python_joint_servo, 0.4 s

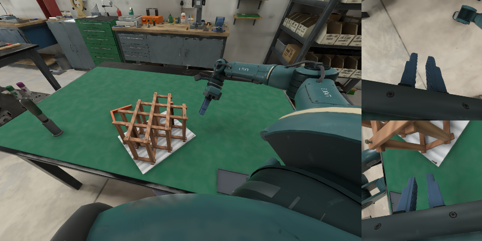R joints 79 68 -91 73 -56 87 -49, 442 -381 146, -17 56 -81, 72 -49 -49, 18. L joints 119 65 -110 115 -76 91 -32, 401 290 272, 1 0 -100, -98 -17 -1, 16. Torso joints 389. Base. Head -33 45. Camera 98 -44 559, 60 -38 -71, -54 -84 0
right.servo_j([1.373, 1.178, -1.580, 1.278, -0.976, 1.515, -0.857])
right.gripper.move(0.018)
left.servo_j([2.071, 1.131, -1.911, 2.003, -1.335, 1.585, -0.556])
left.gripper.move(0.016)
torso.move(0.389)
base.move(0.000, 0.000, 0.000)
head.move(-0.567, 0.785)

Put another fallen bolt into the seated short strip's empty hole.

right.servo_j([1.324, 1.116, -1.627, 1.113, -0.850, 1.542, -1.441])
left.servo_j([2.083, 1.127, -1.904, 1.997, -1.323, 1.600, -0.557])
torso.move(0.382)
head.move(-0.565, 0.785)
